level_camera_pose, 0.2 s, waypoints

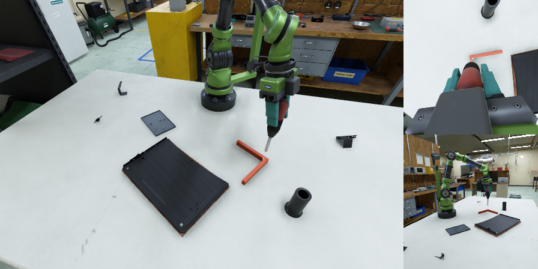R 201 340 422, 16 97 -16, -73 1 -69, 41. Camera 542, -2 69 73, 100 2 0
R550585356516597484427501431041

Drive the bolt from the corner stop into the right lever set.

R550585356516597484427501431031
